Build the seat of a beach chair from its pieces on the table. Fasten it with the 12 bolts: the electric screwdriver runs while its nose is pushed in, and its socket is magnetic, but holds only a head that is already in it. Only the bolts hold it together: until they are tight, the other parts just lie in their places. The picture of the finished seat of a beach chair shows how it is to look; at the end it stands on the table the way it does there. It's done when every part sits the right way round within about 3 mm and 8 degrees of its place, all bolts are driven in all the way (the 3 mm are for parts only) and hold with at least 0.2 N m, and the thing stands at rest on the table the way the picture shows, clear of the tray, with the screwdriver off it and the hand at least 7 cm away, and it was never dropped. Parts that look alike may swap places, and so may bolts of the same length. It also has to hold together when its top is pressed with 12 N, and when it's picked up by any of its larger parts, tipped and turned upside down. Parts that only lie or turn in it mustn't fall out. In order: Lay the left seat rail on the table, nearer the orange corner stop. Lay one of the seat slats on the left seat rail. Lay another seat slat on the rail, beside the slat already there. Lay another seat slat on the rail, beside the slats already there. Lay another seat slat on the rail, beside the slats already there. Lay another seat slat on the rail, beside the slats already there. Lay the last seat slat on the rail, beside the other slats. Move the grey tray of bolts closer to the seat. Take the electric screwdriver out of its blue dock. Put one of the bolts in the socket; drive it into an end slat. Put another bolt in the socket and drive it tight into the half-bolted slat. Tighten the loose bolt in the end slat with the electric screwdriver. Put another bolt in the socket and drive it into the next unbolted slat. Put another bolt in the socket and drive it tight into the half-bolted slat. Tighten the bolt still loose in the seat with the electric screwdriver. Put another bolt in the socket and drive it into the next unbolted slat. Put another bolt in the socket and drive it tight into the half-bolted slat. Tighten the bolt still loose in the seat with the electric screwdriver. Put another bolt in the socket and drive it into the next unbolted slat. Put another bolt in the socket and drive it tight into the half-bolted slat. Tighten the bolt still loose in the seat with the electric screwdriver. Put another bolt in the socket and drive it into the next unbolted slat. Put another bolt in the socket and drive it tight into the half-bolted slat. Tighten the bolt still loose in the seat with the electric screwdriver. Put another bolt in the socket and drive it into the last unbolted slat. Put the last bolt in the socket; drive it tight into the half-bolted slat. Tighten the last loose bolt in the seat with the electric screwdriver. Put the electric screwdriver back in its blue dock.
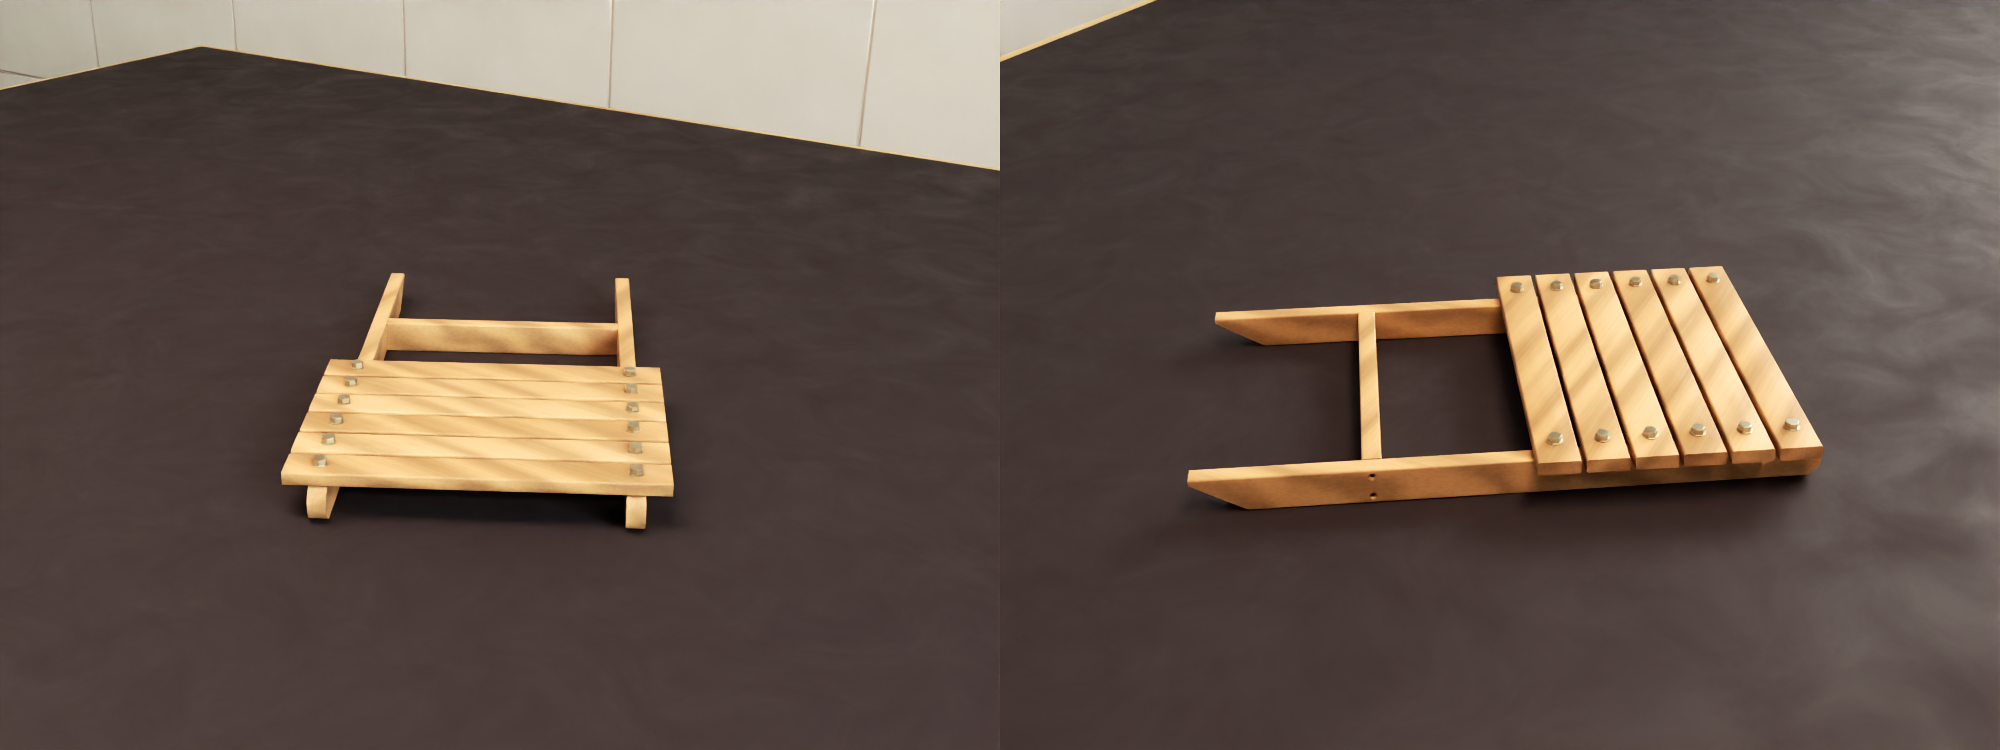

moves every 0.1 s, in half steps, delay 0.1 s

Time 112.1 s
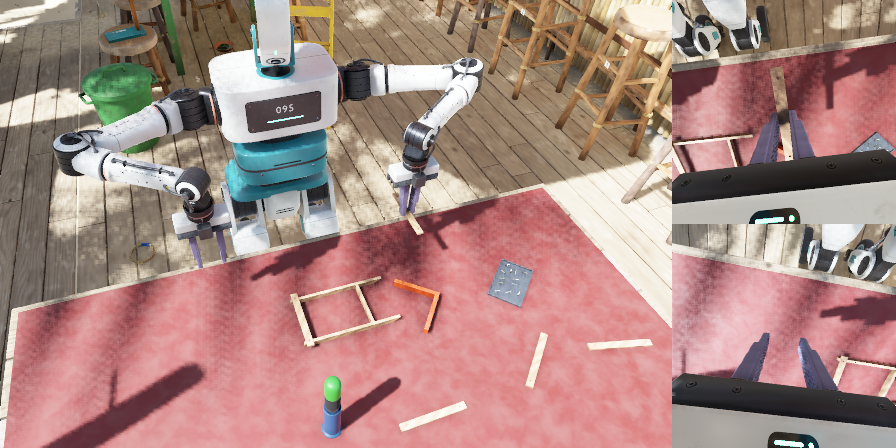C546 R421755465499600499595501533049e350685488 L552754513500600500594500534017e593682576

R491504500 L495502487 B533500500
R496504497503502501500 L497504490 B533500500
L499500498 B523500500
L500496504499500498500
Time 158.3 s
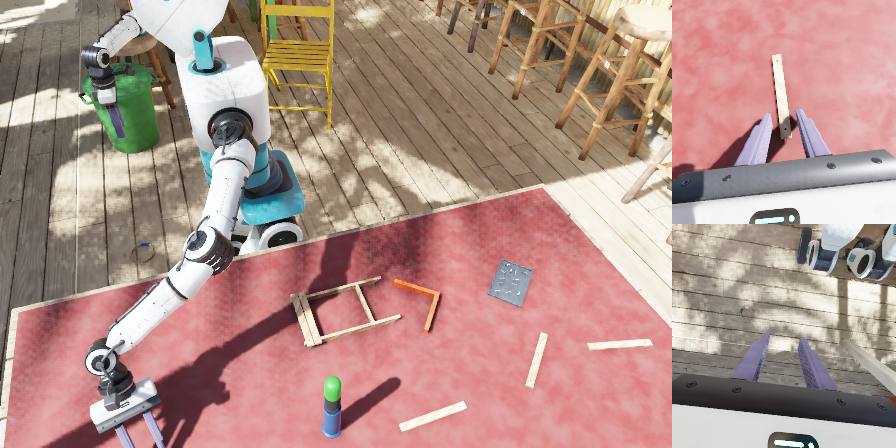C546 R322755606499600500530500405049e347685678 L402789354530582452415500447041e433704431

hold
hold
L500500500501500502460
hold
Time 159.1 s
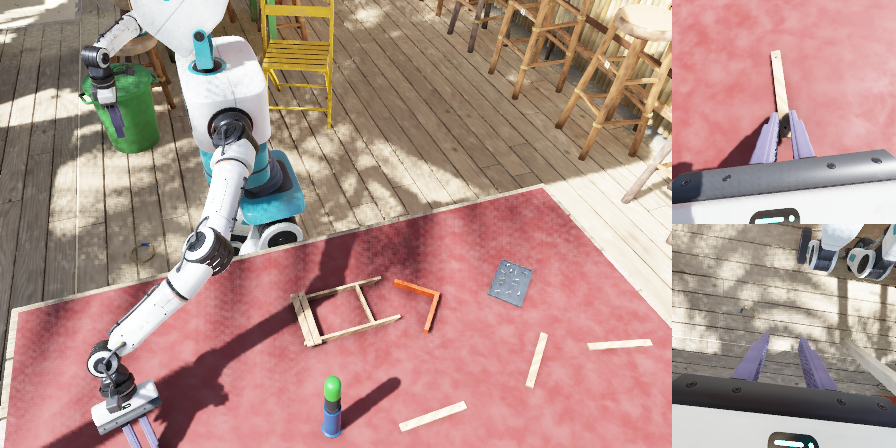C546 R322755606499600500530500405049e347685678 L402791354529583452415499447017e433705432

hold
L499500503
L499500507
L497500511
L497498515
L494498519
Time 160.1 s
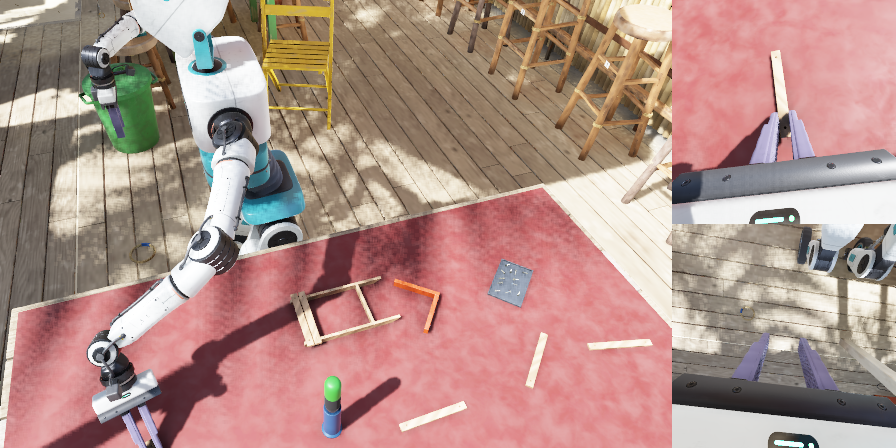C546 R322755606499600500530500405049e347685678 L400791360529583452415499447017e436703431

L487500543
L488500545
L486500544
L486500544
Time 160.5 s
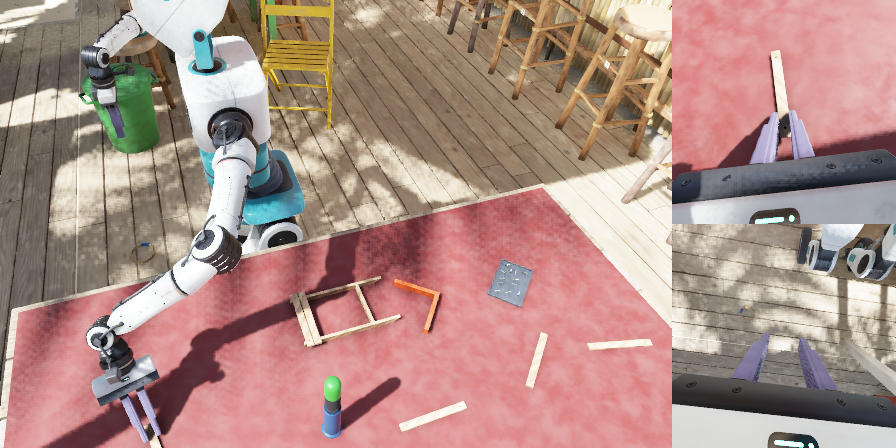C546 R322755606499600500530500405049e347685678 L397791370529583452415499447017e438702431

L487502543
L489502543
L488500541
L489500534
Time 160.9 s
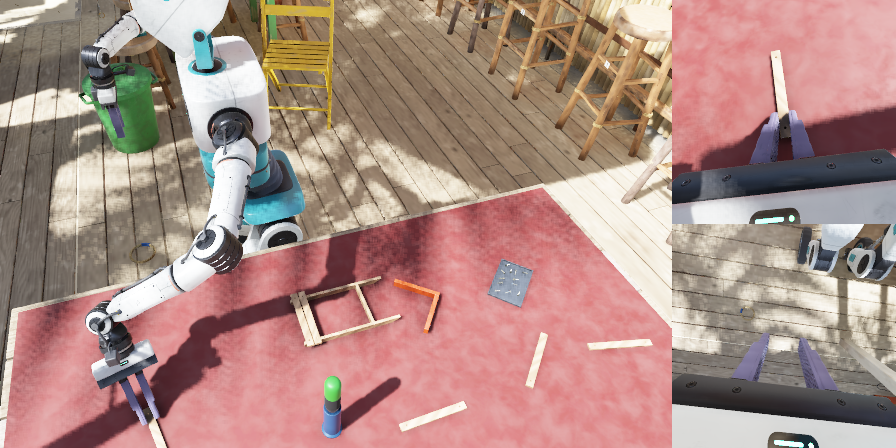C546 R322755606499600500530500405049e347685678 L394791379529583452415499447017e438702431

L492500527
L496500518
L498500508500498500523
L497500504
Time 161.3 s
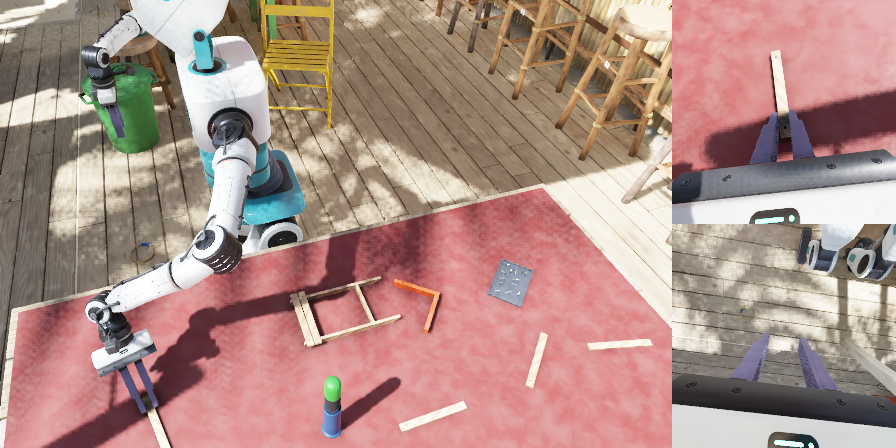C546 R322755606499600500530500405049e347685678 L392791385529583452415499447017e438702431

hold
hold
hold
hold
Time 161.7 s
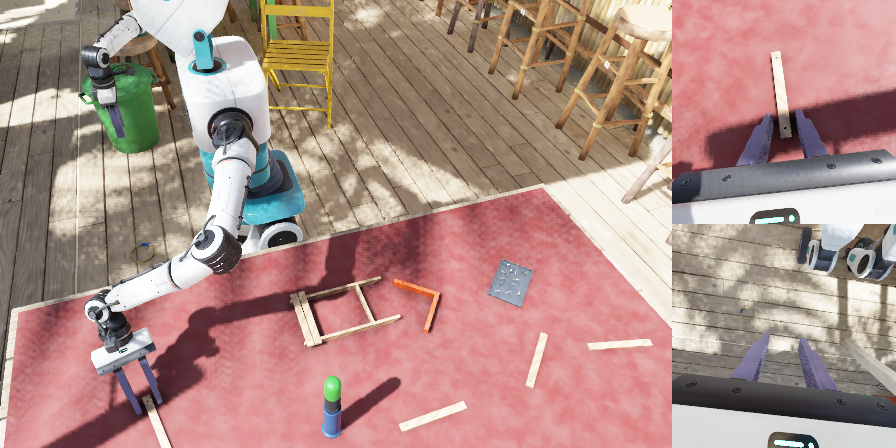C546 R322755606499600500530500405049e347685678 L392791386530583452416499446040e438703431

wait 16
L500494500
L500484500
L500470500503502501500
L501460497506500503504
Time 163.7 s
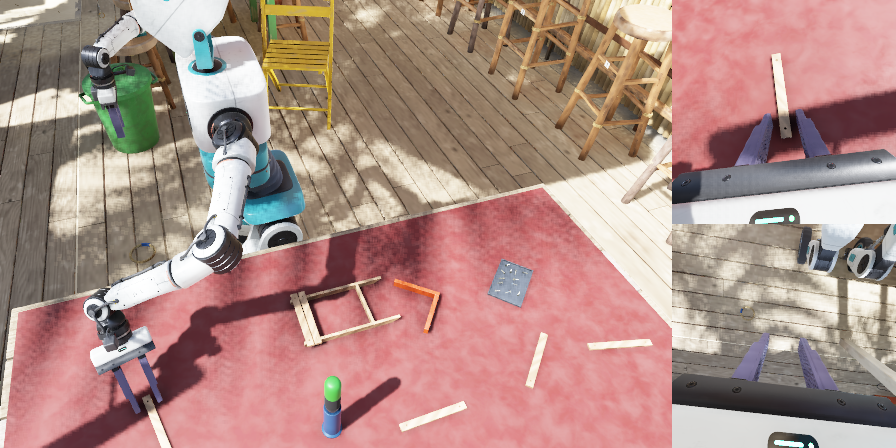C546 R322755606499600500530500405049e347685678 L392788386529583452416499447040e438702431

L504460491520500512500
L509468488537500521508
L511476483549500528500
L511482483557500533500
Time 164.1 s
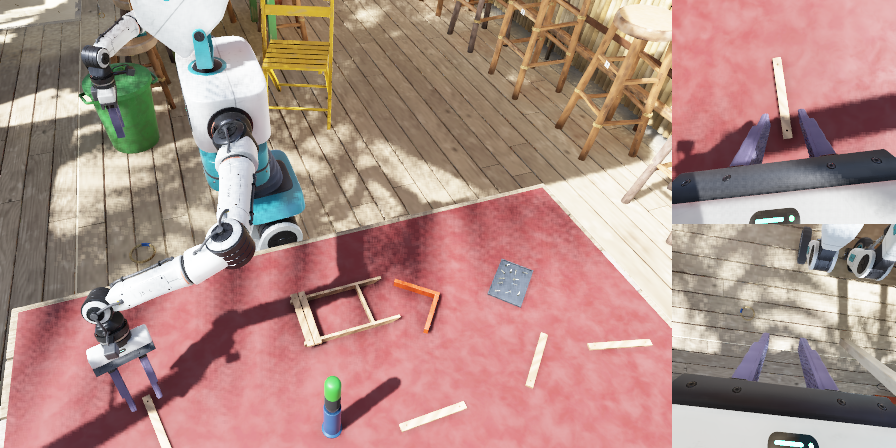C546 R322755606499600500530500405049e347685678 L393780384519593470415500447048e446698431

L507486484546500529500
L503490489532500521500
L500496496517500511500
L502500499505500504505
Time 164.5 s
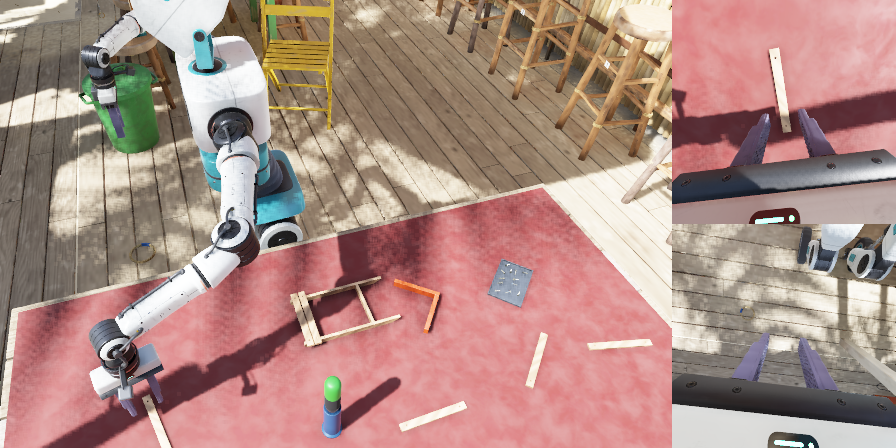C546 R322755606499600500530500405049e347685678 L395777380500600500416500446048e449696431

hold
hold
hold
L500500500499500498497
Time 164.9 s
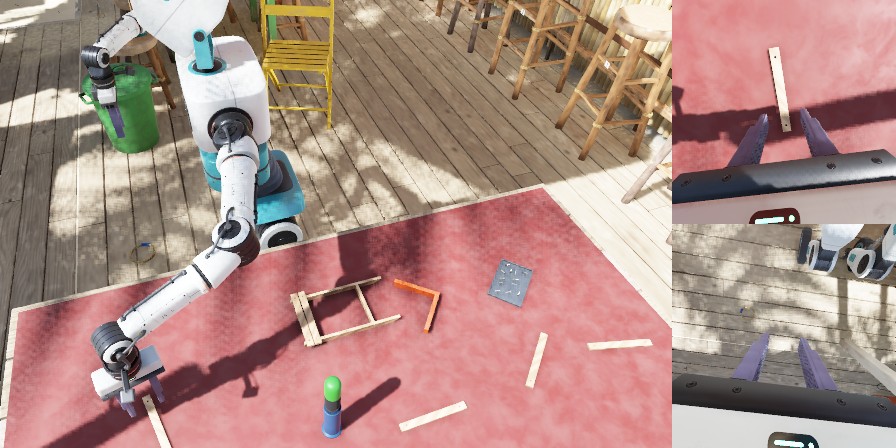C546 R322755606499600500530500405049e347685678 L395778380499600501416499446053e449696431

hold
hold
L500500500500500500507
hold
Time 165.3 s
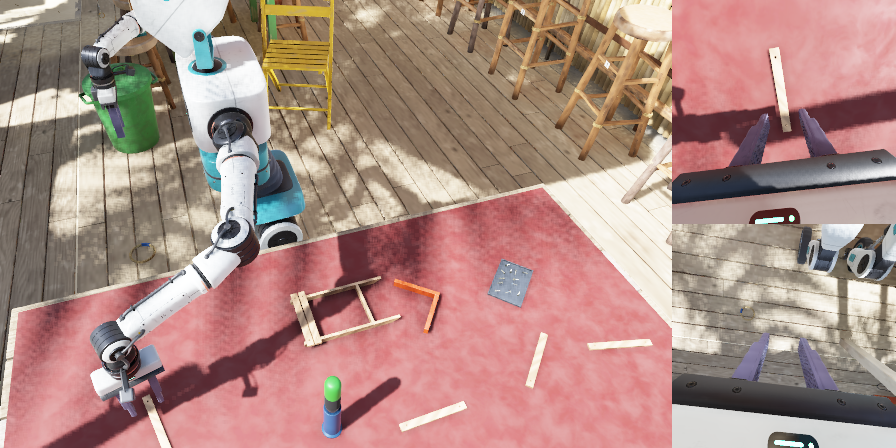C546 R322755606499600500530500405049e347685678 L395778380500600500416500446050e449696431

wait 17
L502504499500500500496
L505514493
L509526484500500500487
L515540473
L519550469500500500494
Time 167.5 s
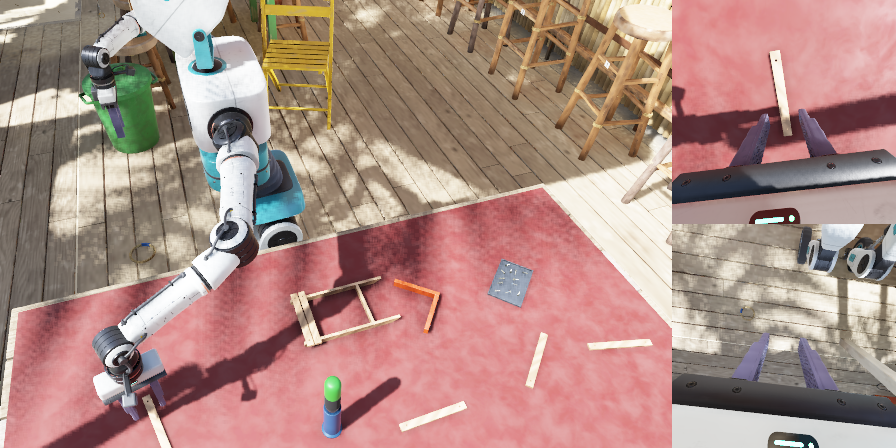C546 R322755606499600500530500405049e347685678 L396781379500600500416500446040e448697431

L515548473
L509540484e478510501
L505526493
L501514497
